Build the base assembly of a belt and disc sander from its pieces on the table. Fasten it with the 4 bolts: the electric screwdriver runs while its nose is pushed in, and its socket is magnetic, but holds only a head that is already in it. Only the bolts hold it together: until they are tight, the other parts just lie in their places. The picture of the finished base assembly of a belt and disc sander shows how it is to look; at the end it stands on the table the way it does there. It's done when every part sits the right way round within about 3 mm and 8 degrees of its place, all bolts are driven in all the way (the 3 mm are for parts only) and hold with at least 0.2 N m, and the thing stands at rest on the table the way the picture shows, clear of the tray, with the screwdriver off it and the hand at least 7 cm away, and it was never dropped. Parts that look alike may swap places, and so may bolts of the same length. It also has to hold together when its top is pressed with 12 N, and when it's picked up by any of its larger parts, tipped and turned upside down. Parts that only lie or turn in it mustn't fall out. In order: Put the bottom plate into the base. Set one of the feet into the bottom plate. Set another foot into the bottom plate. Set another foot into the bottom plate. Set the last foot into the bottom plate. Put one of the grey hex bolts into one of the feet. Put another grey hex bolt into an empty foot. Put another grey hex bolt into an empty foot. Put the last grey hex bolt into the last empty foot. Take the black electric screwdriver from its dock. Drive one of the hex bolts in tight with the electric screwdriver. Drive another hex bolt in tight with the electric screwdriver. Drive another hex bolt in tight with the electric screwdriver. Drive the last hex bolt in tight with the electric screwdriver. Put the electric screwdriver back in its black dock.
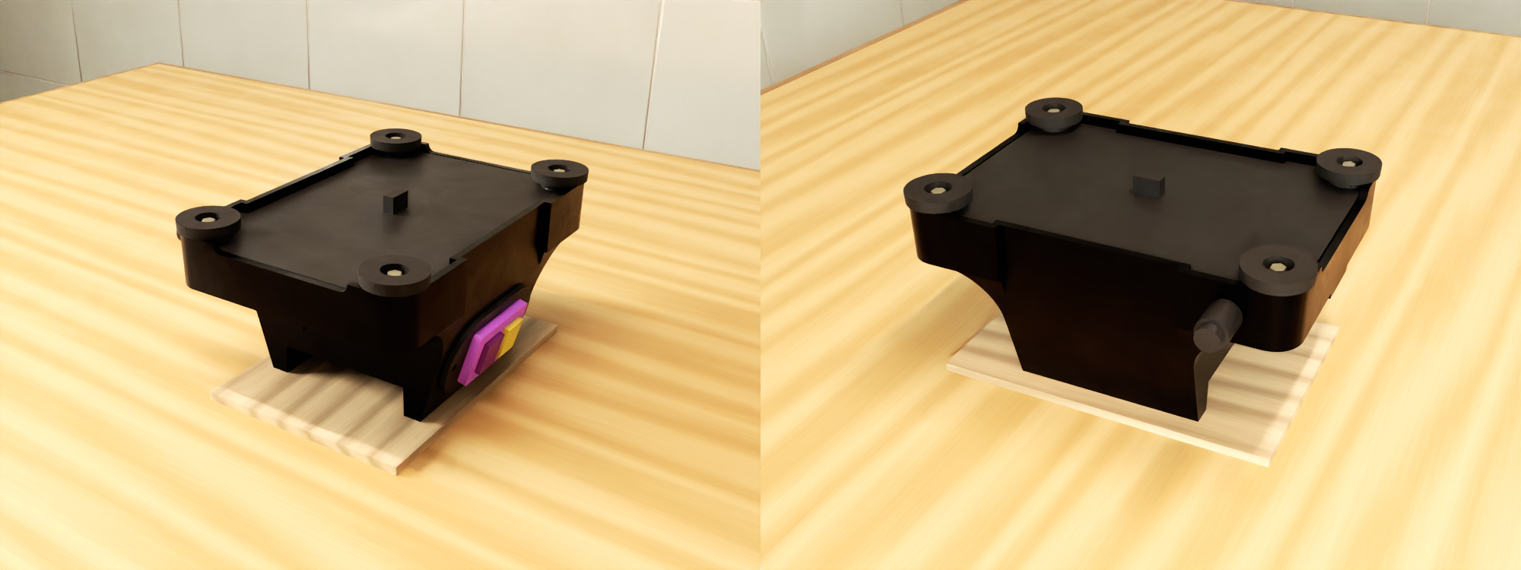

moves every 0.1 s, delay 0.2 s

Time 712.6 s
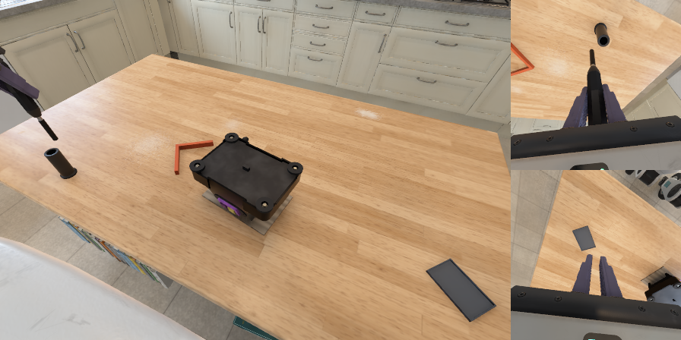C547 R600579280502597525400500506015e630544201 L352582388497587550400500494028e372533282 E525547

L491511499
L498504499500499500500
hold
L501499499500500500500
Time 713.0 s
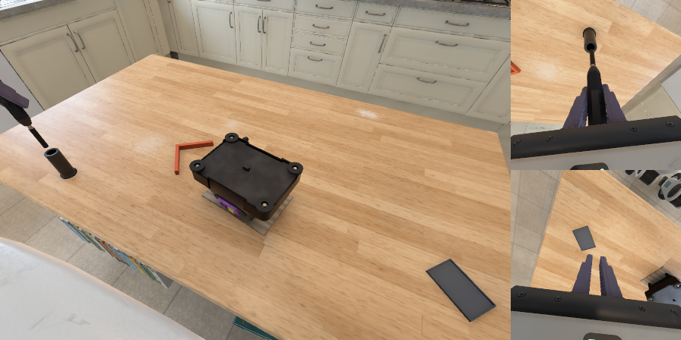C547 R600579280502597525400500506015e630544201 L346587387496587550400500492028e372534283 E525547

hold
L500499500
hold
hold
hold
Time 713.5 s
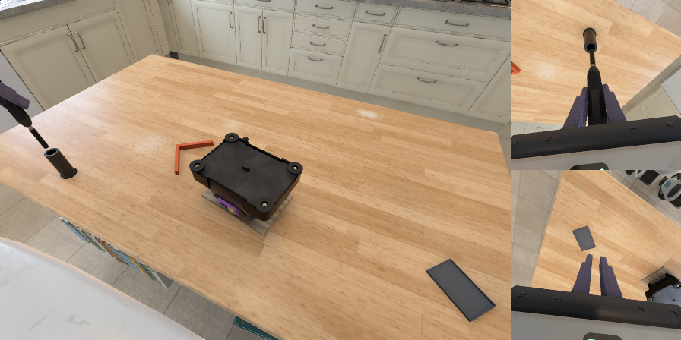C547 R600579280502597525400500506015e630544201 L346587387496587550400500492028e372534283 E525547

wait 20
L501502499
L501509500
L501519500
L501530500
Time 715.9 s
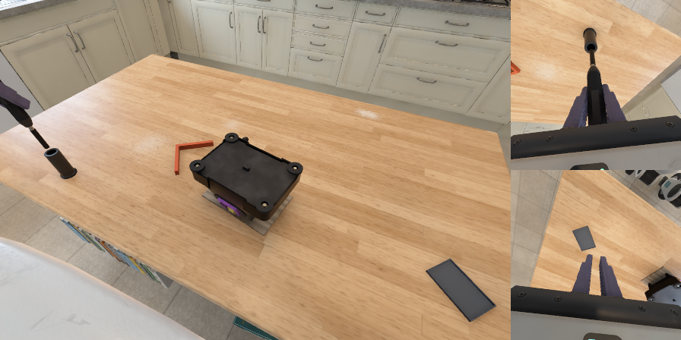C547 R600579280502597525400500506015e630544201 L346589387496587550400500492028e372534282 E525547

L500537499
L499539499
L499535499
L500526499
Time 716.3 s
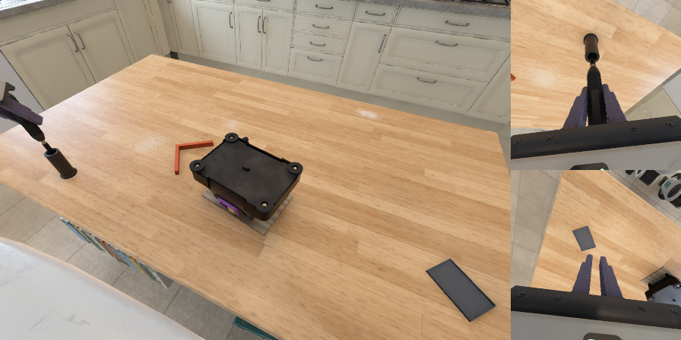C547 R600579280502597525400500506015e630544201 L346604387496586550400500492028e372535283 E525547

L501517499
L500510499
L500506499
hold
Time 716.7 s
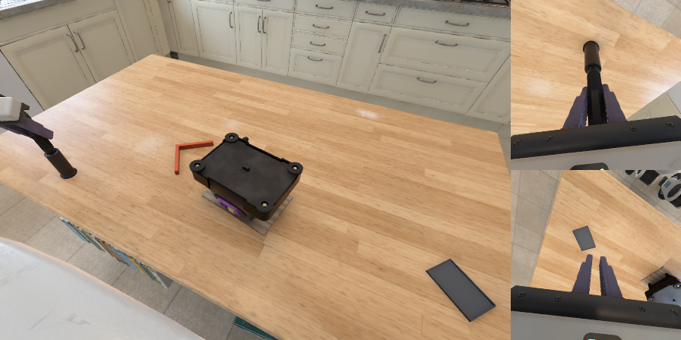C547 R600579280502597525400500506015e630544201 L346613387496586550400500492028e373536285 E525547

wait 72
L500500500500500500534
hold
hold
hold
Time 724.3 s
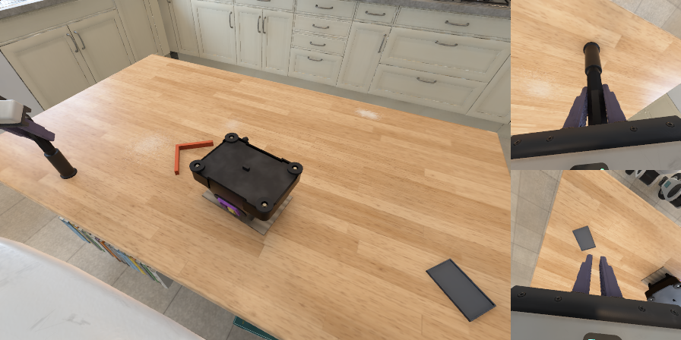C547 R600579280502597525400500506015e630544201 L346614387496586550400500492028e373536285 E525547

hold
hold
L501499497
L501497492
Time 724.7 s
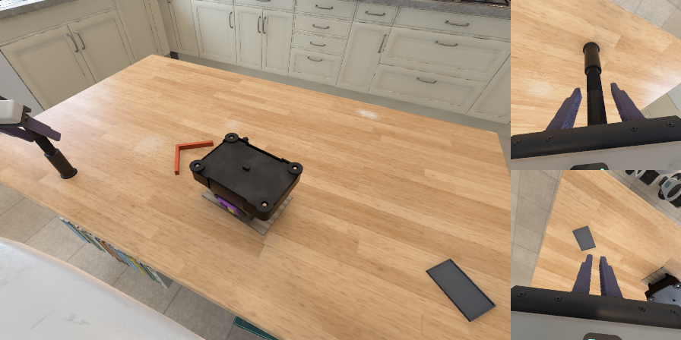C547 R600579280502597525400500506015e630545201 L346614387496586550400500492062e373536285 E525547

L501495485
L502492478
L502490475
L501490475
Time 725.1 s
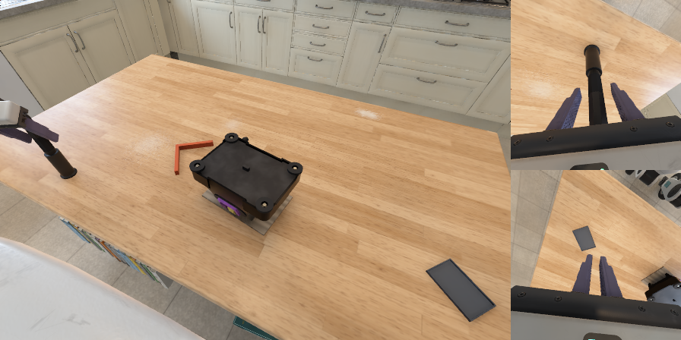C547 R600579280502597525400500506015e630544201 L347612382496586550400500492062e371532279 E525547

L501492481
L501494488
L501497494
hold
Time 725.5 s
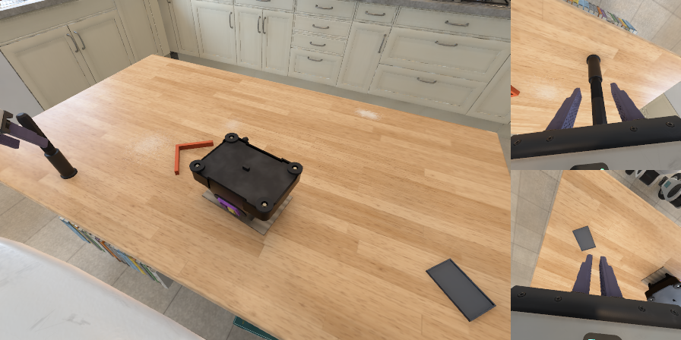C547 R600579280502597525400500506015e630545201 L347608373496586550400500492062e368526270 E525547

hold
hold
hold
hold
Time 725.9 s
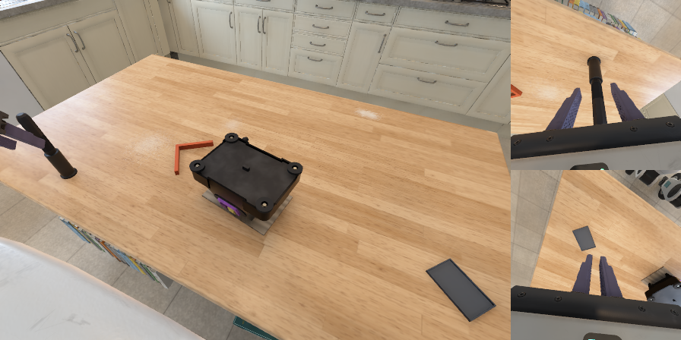C547 R600579280502597525400500506015e630545201 L347608372496586550400500492062e368526270 E525547

hold
hold
hold
hold
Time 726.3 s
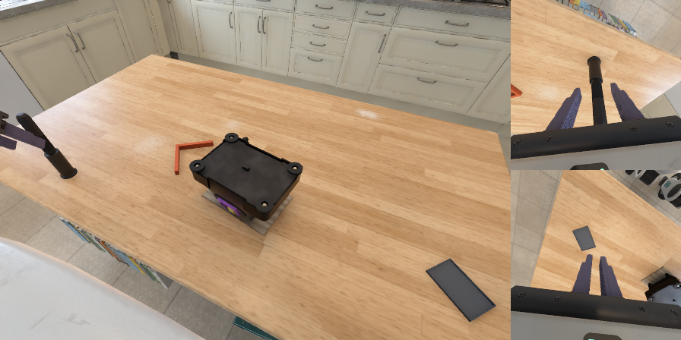C547 R600579280502597525400500506015e630545201 L347608372496586550400500492062e368526270 E525547

hold
hold
hold
hold
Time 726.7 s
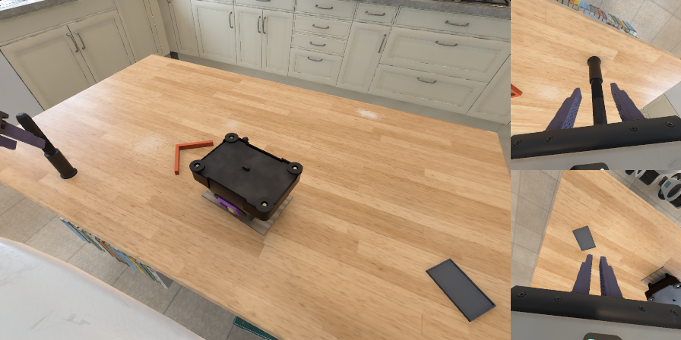C547 R600579280502597525400500506015e630545201 L347608372496586550400500492062e368526270 E525547

done
